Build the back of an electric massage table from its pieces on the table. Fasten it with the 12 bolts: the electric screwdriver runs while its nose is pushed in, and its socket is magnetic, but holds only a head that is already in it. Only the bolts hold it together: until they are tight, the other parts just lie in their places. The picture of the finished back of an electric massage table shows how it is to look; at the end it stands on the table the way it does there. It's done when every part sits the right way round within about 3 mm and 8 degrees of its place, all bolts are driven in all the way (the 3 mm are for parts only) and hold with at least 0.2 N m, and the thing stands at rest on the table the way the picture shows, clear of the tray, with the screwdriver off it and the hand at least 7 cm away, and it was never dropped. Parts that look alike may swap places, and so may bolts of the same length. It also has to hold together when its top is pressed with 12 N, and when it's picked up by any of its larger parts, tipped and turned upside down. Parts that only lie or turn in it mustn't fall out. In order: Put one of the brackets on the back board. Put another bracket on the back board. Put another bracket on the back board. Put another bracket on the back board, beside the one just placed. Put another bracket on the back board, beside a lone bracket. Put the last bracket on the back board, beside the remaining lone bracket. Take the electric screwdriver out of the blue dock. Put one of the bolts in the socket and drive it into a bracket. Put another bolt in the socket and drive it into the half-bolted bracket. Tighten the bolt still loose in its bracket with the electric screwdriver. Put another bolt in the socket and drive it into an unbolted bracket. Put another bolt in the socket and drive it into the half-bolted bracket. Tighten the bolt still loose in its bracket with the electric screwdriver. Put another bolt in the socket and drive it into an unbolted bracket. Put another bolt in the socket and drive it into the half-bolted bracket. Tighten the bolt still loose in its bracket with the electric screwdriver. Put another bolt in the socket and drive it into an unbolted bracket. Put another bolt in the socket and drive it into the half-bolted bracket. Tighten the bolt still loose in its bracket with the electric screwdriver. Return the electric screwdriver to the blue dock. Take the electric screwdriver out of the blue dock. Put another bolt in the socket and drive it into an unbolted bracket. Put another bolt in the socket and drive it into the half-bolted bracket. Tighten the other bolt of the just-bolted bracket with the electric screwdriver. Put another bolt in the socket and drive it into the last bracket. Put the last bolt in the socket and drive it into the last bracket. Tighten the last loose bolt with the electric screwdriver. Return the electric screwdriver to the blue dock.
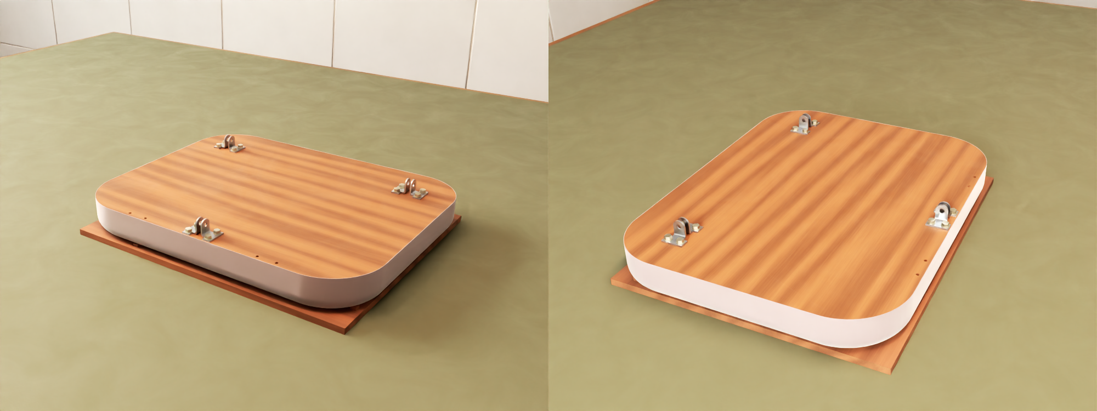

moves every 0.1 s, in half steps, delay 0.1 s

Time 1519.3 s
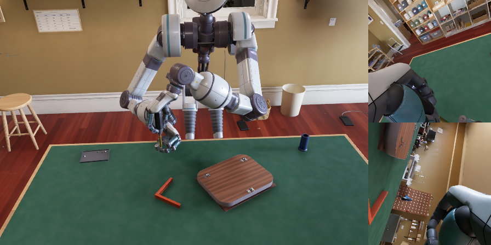C532 R469717533447518417579474444000t524550633i528563634m509556580e412731684 L469684534501600496582501558021t525462653i534422654m508419655e581691582

hold
hold
hold
hold
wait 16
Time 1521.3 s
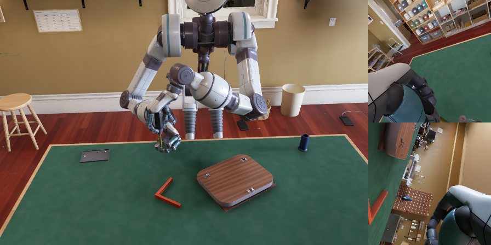C532 R469717533447518417579474444000t524550633i528563634m509556580e412731684 L469684534501600496582501558021t525462653i534422654m508419655e581691582

hold
hold
hold
hold
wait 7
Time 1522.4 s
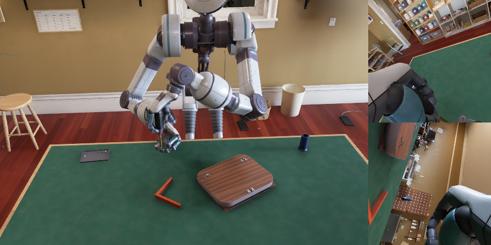C532 R469717533447518417579474444000t524550633i528563634m509556580e412731684 L469684534501600496582501558021t525462653i534422654m508419655e581691582

hold
hold
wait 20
R501500504t501503498i500498499m500500501 L501492502
R507498511t501499499i500503500m500499505 L502480501e509480487
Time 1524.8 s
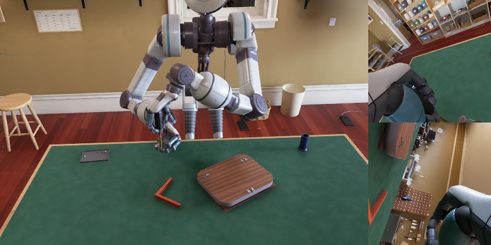C532 R469717533447518417579474444000t524550633i528563634m509556580e412731684 L469684534501600496582501558021t525462653i534422654m508419655e581691582

R507498519502502501500t501494500i499509501m500498509 L509462502500502500500e524456475
R503498526506502507500t500492501i498511501m499499511 L518442503500504500500e533442468
R490496532514504515500i499508501 L531428506500506500500e549426466
R472498535525506522500m500500503 L544420511500508500500e556426470
